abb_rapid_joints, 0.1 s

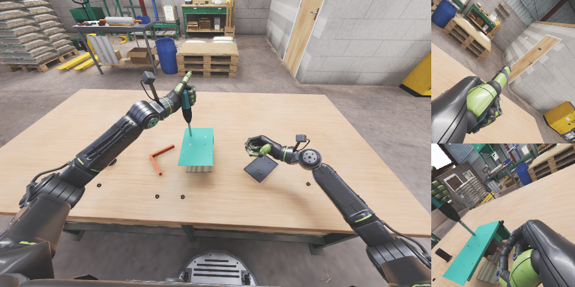R joints 21 40 -26 99 99 -41 23, 494 -98 916, -13 94 -31, 99 13 -1, 0, tips 17 39 106, 19 50 107, 7 44 67, -10 42 60, -22 41 54. L joints 51 39 -45 102 41 -30 107, 615 68 1090, 30 -94 -13, -95 -31 2, 0, tips 65 -96 80, 22 -35 67, 5 -34 70, -11 -34 72, -28 -40 76. Torso joints 398. Base. Head 2 47. Camera 103 3 1367, 68 2 -73, 3 -100 0
T_ROB_R: MoveAbsJ [21.0,39.9,-26.5,98.7,99.2,-40.6,23.0], vmax, fine, tool0;
T_ROB_R: g_MoveTo 0.0;
T_ROB_R: Set_thumb [17.5,39.5,105.9];
T_ROB_R: Set_index [19.4,50.0,107.1];
T_ROB_R: Set_middle [6.6,44.2,66.7];
T_ROB_R: Set_ring [-9.6,41.8,59.7];
T_ROB_R: Set_little [-21.7,40.9,53.8];
T_ROB_L: MoveAbsJ [51.0,38.7,-45.2,101.7,40.5,-29.6,107.3], vmax, fine, tool0;
T_ROB_L: g_MoveTo 0.0;
T_ROB_L: Set_thumb [64.7,-95.7,79.6];
T_ROB_L: Set_index [22.3,-35.4,66.6];
T_ROB_L: Set_middle [5.1,-34.2,70.4];
T_ROB_L: Set_ring [-11.0,-34.3,72.1];
T_ROB_L: Set_little [-27.9,-40.1,76.2];
Set_torso [398.4];
Set_base [0.0,0.0,0.0];
Set_head [1.9,46.9];

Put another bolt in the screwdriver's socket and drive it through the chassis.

T_ROB_R: Set_thumb [18.2,41.3,104.9];
T_ROB_R: Set_index [19.6,48.8,106.4];
T_ROB_R: Set_middle [6.6,44.2,66.9];
T_ROB_R: Set_ring [-9.6,41.8,59.9];
T_ROB_R: Set_little [-21.5,40.9,53.8];
T_ROB_L: MoveAbsJ [51.3,38.8,-45.4,101.7,40.7,-30.0,107.1], vmax, fine, tool0;
T_ROB_L: Set_thumb [64.6,-95.8,79.5];
T_ROB_L: Set_index [21.8,-37.9,62.4];
T_ROB_L: Set_middle [5.0,-36.6,64.2];
T_ROB_L: Set_ring [-11.3,-35.4,67.3];
T_ROB_L: Set_little [-27.9,-39.7,74.0];
Set_base [0.0,0.1,0.0];
